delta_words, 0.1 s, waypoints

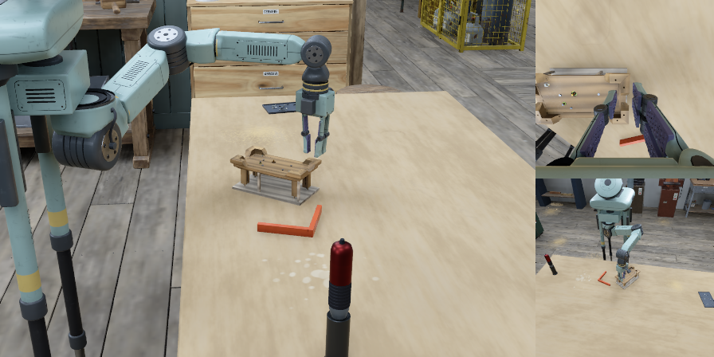R 115 631 1607, 0 100 -1, 86 0 -51, 25. Base. Camera 760, 0 41 91, 100 0 0

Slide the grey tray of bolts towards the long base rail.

R up 9 tipnear 1 B500500500
